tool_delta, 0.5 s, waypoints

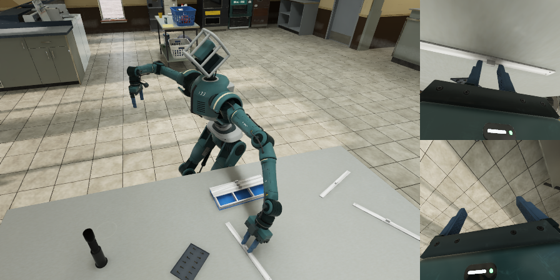R -481 738 1514, -1 100 0, -16 0 -99, 110. L 159 971 611, -43 87 -25, 49 0 -87, 34. Base. Camera 999, 0 57 82, 100 0 0

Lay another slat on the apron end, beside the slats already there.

L503500505500500500501 B500500500
